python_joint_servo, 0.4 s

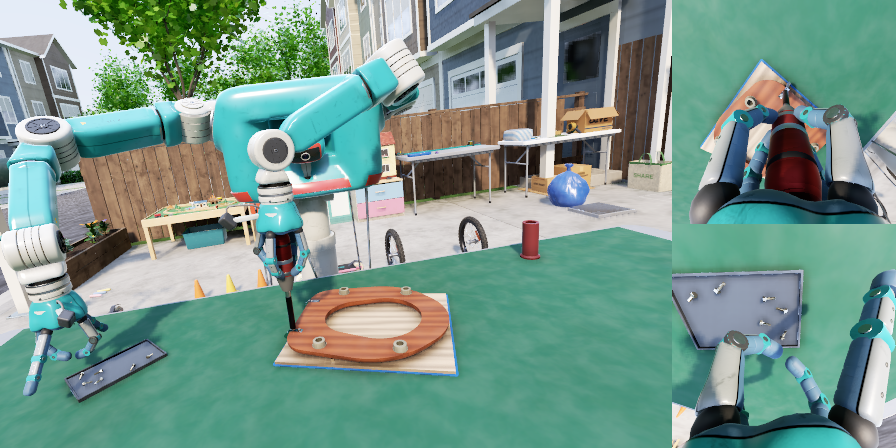R joints 61 73 -93 84 -87 53 -62, 442 -470 43, 0 0 -100, -8 -100 0, 9, tips 0 -11 111, 96 0 108, 0 12 111, -92 0 112. L joints 99 7 -101 67 -72 63 -41, 443 -73 152, 0 -4 -100, -42 -91 4, 28, tips 0 24 122, 17 0 122, 0 -18 123, -24 0 122. Torso joints 485. Base. Camera 1055 -23 382, -96 8 -25, 12 99 -12
right.servo_j([1.070, 1.265, -1.622, 1.471, -1.526, 0.928, -1.079])
right.gripper.move(0.009)
right.move_thumb(0.000, -0.011, 0.111)
right.move_index(0.096, 0.000, 0.108)
right.move_middle(0.000, 0.012, 0.111)
right.move_ring(-0.092, 0.000, 0.112)
left.servo_j([1.733, 0.122, -1.765, 1.162, -1.249, 1.106, -0.717])
left.gripper.move(0.028)
left.move_thumb(0.000, 0.024, 0.122)
left.move_index(0.017, 0.000, 0.122)
left.move_middle(0.000, -0.018, 0.123)
left.move_ring(-0.024, 0.000, 0.122)
torso.move(0.485)
base.move(0.000, 0.000, 0.000)

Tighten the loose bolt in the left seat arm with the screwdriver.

right.servo_j([1.070, 1.265, -1.622, 1.469, -1.526, 0.928, -1.080])
right.gripper.move(0.010)
right.move_ring(-0.095, 0.000, 0.109)
left.servo_j([1.720, 0.114, -1.771, 1.150, -1.254, 1.100, -0.722])
left.gripper.move(0.013)
left.move_thumb(0.001, -0.006, 0.103)
left.move_index(-0.019, 0.003, 0.093)
left.move_middle(0.003, 0.018, 0.096)
left.move_ring(0.016, 0.003, 0.091)
